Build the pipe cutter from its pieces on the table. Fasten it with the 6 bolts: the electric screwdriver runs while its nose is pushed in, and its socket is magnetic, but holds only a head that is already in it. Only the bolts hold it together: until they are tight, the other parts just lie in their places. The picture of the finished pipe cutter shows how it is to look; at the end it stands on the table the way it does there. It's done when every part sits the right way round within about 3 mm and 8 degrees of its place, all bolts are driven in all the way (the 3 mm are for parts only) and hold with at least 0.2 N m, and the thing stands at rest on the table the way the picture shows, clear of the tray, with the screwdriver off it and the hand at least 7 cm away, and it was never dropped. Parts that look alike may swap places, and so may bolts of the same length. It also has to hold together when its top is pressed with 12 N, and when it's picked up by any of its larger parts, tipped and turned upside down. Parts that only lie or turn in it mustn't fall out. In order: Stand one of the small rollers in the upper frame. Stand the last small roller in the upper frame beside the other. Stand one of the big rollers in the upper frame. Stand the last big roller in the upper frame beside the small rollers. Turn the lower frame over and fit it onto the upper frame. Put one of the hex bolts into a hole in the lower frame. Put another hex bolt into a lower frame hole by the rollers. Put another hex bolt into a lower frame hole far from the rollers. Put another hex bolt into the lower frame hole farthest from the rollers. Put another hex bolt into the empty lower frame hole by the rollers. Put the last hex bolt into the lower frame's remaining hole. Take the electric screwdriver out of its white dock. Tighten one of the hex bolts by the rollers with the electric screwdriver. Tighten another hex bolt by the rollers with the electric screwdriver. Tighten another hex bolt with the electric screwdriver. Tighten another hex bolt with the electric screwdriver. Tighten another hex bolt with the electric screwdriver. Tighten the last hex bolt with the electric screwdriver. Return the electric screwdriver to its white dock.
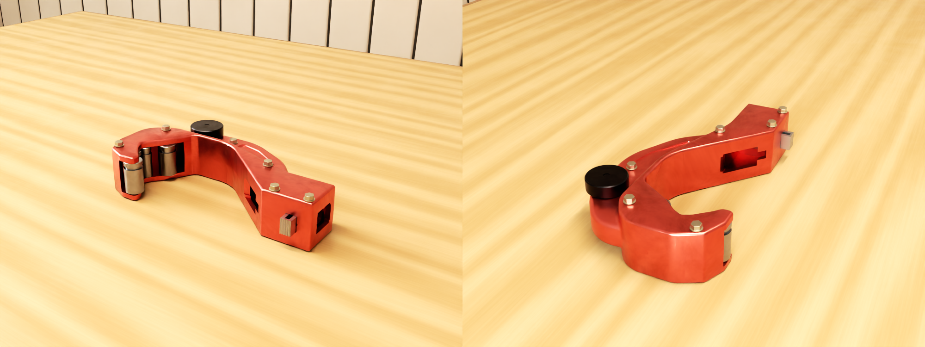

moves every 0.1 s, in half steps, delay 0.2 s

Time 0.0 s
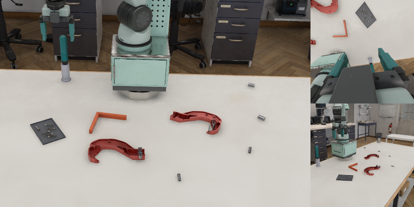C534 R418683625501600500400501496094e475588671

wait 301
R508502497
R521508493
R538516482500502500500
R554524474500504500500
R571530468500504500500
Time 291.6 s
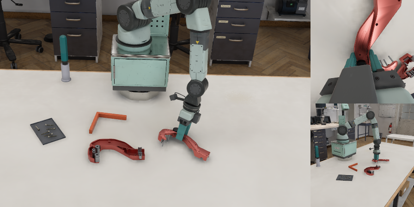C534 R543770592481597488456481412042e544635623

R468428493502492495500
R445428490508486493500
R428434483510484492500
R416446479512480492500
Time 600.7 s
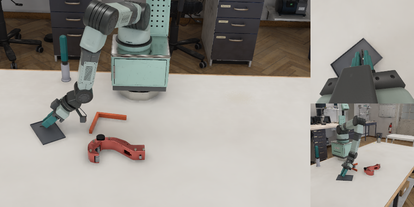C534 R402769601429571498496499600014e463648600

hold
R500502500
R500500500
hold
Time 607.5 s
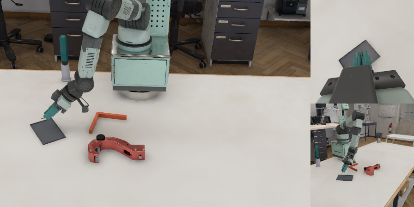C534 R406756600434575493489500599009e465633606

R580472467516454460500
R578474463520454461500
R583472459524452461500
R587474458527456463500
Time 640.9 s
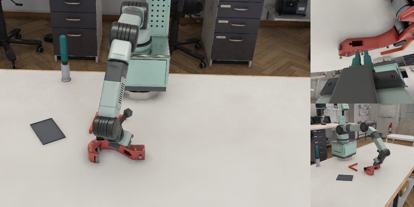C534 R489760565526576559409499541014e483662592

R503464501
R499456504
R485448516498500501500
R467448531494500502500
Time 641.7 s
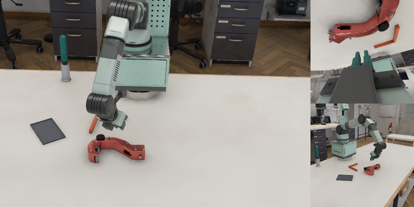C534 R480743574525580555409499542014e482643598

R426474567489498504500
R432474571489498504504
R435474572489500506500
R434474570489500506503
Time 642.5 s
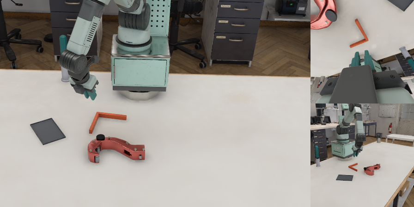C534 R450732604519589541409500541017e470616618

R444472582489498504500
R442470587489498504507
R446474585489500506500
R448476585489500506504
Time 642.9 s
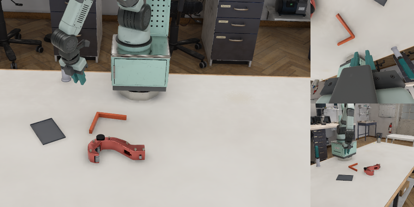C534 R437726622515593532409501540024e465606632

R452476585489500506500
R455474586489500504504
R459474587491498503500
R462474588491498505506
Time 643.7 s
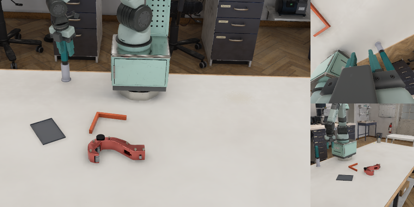C534 R418715658508598517408501540038e462593660

R472476595489500506500
R473480590491500505505
R474484588491500503500
R477490583491498503503
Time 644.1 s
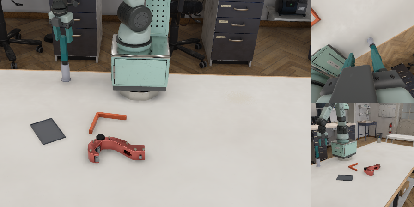C534 R411709680503600507408500539055e464590672

R480504569493498505500
R483514548497500503500
R490518527498500501500
R497520510
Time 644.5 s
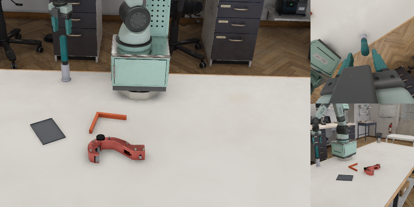C534 R407709696500600500408500538058e461591678

hold
R500504500
hold
hold
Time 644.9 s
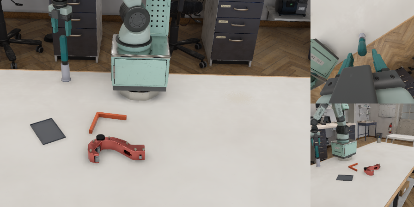C534 R406712699500600500408500538058e457592679

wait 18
R500502500
R500512500
R500524500
R501538502
R503548503
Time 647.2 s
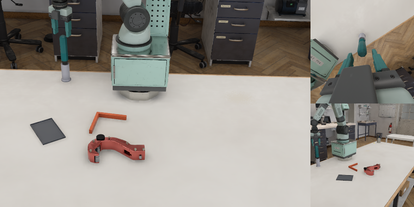C534 R406714699500600500408501538058e456593679

R503552503
R503552501
R502552499
R503546497
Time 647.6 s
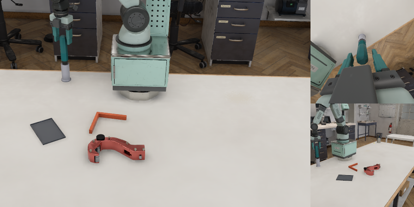C534 R406724699501600500408501538058e447596679

R501534497
R500522500
R500510500
hold
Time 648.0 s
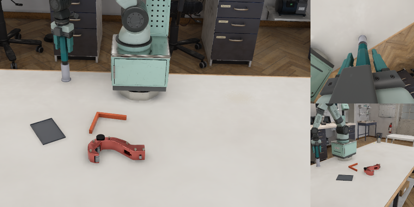C534 R407733699501600500408501538058e439601681

R500500500
R500500500500500500460
R500500500500500500460
R500500500500500500460
R500500500500500500460
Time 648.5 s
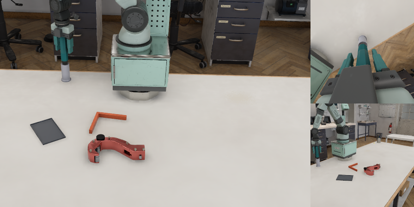C534 R407734699500600500408500538054e438602682

R502500499500500500467
hold
hold
hold
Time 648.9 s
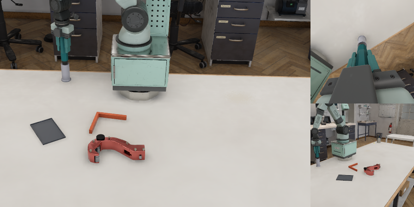C534 R406734699499600500408499538032e438602682

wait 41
R504492499
R504480501
R503460501
R496438501
R494422502
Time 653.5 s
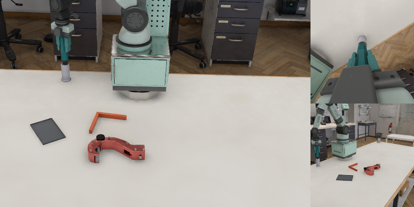C534 R407732699500600500408500538032e440601681

R498410505
R503412501
R505422490
R511436466500498500500
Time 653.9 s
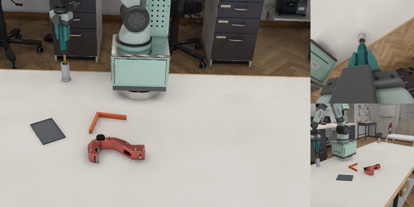C534 R406716699500600500408500538032e453594679

R519448440500496500500
R525464423500494500500
R530476413500494500500
R533484408498494501500
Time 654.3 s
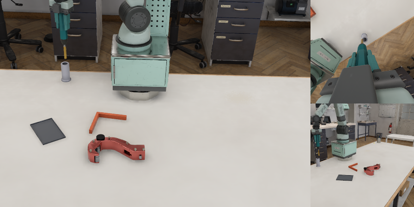C534 R409702692500600500407500537032e468589680

R535486407497494499500
R533488403499494498500
R533490397500492500500
R535492396498492501500
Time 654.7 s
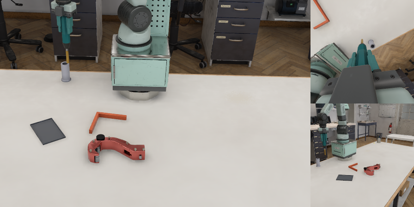C534 R416698673500600500406500533032e478587681

R536492400497494499500
R533492403499494498500
R531494404500494500500
R532496406498494501500
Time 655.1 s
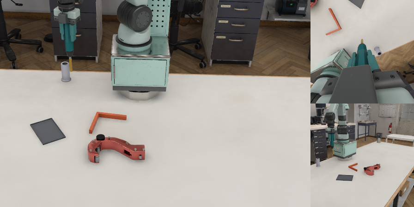C534 R422697654500600500404500528032e480587679

R536498404498492501500
R536500404500492500500
R533504403499494498500
R531508402497494499500
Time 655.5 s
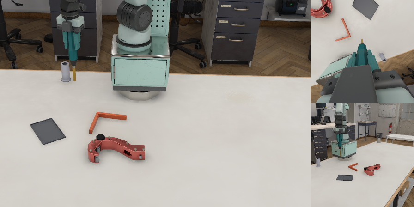C534 R429696633500600500403500524032e479587673

R530510400498492501500
R533512401500492500500
R535514407500494500500
R535516407500494500500
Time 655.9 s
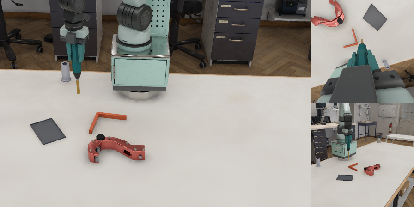C534 R437698609500600500402500518032e475590662

R535518407498494501500
R533518408498494501500
R530518406500494500500
R529518409499494498500
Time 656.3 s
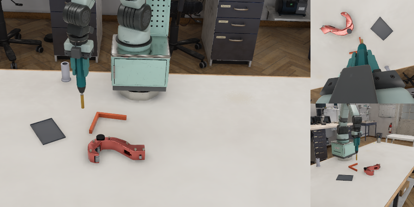C534 R445702589500600500401500513032e473595648

R532520412499492498500
R533526416498492501500
R527532422
R521538435498496501500
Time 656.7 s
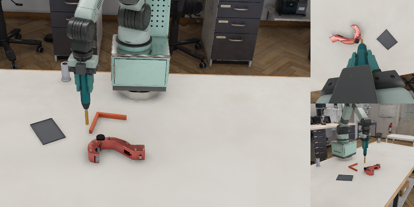C534 R451706569501600501400501508032e471603633

R514542455
R508538476500498500500
R503528490
R499516498
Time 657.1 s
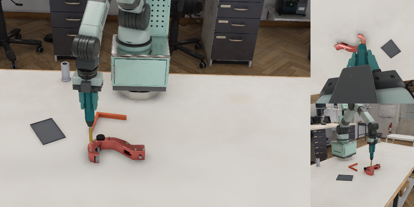C534 R456714556501600500400501505032e472612622

R498504501
hold
R500498500
hold
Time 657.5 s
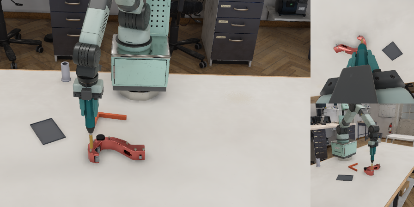C534 R457719553501600500400501504032e471614619

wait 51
R497502499
R497506497
R497508497
R497506499
R498504501
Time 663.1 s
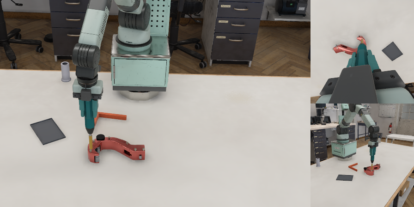C534 R456720553501600500400501504032e471615618

R500504500
R500504500
R500504500
R499506498
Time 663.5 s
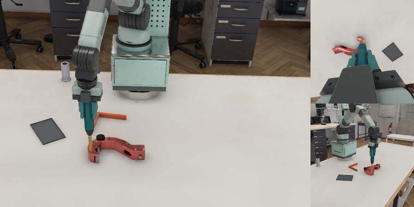C534 R456722553500600500400500504032e471616618

R499506498
R500506500
R500506500
R500506500
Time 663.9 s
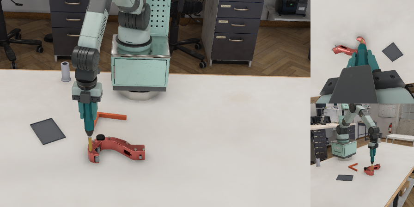C534 R456722553501600501400501504032e471616617

hold
hold
hold
hold
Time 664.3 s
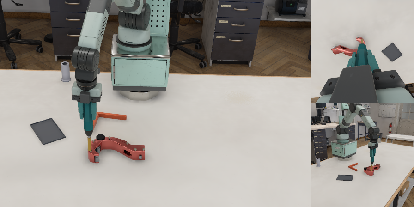C534 R455722553500600501400500505032e471616617

hold
hold
hold
hold
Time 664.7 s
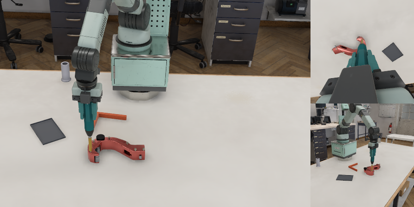C534 R456723553501600501400501504032e471617617

hold
hold
hold
hold
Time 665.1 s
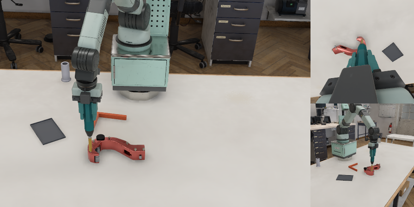C534 R456723553501600501400501504032e471617617

hold
hold
hold
hold
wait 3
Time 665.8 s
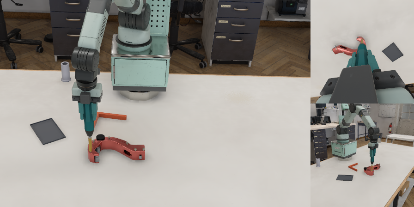C534 R456723553501600501400501504032e471617617

hold
R503504501
hold
R501504502
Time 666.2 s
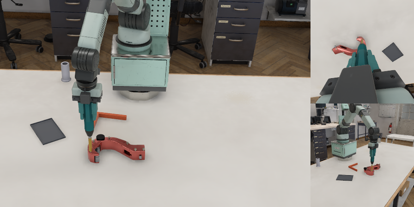C534 R456723553501600501400501504032e471617617

hold
hold
hold
hold
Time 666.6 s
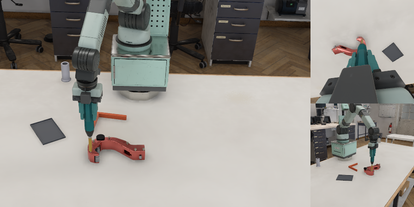C534 R456723553500600500400500504032e471616617

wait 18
R500510500
R500514500
R500516500
R500516500
R501518502
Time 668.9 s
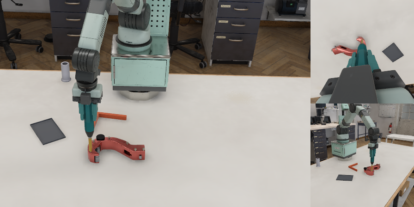C534 R456724553500600500400500504032e471617617

R501520502
hold
hold
R501520502
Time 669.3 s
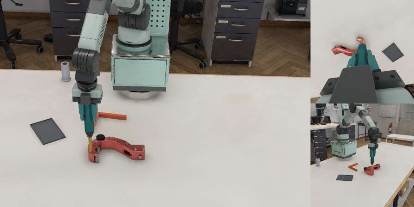C534 R456724553501600501400501504032e471617617

hold
R501522502
hold
hold
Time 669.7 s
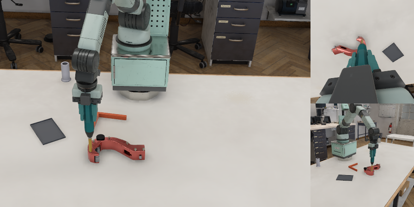C534 R456724553501600501400501504032e471617617

R501520502
hold
R501520502
hold
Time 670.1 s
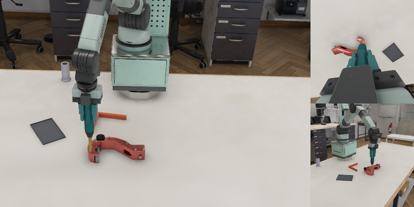C534 R456724553501600501400501504032e471617617

R501520502
R501522502
hold
hold
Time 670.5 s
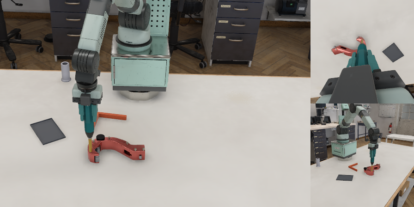C534 R456724553501600501400501504032e471617616

R501520502
hold
hold
R501520502
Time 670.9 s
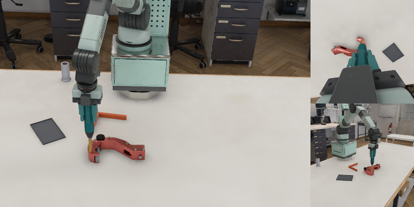C534 R456724553501600501400501504032e471617616

hold
R501520502
hold
R501522502
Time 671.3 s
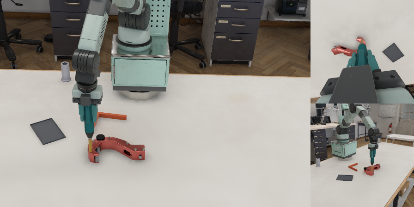C534 R456725553501600501400500504032e471618616

hold
R501520502
hold
hold
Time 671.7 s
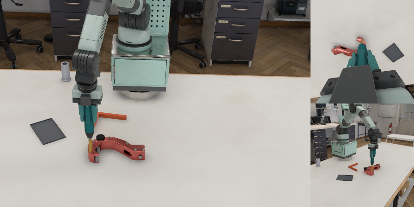C534 R456725553501600501400501504032e471618616

R501520502
hold
R501520502
hold
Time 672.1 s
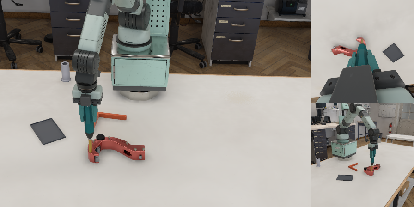C534 R456725553501600501400500504032e471618616

R499520503
hold
hold
hold
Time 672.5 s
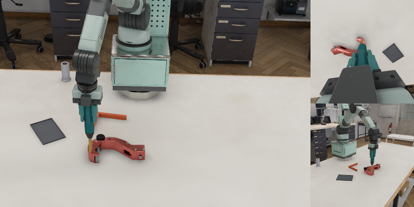C534 R456725553501600501400501504032e470618616

hold
Re505508492
hold
hold
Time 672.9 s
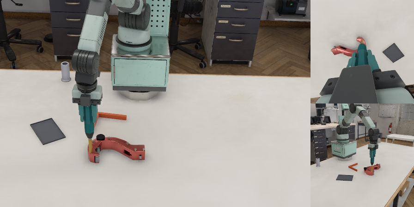C534 R456725553501600501400501504032e470618616

hold
hold
hold
hold
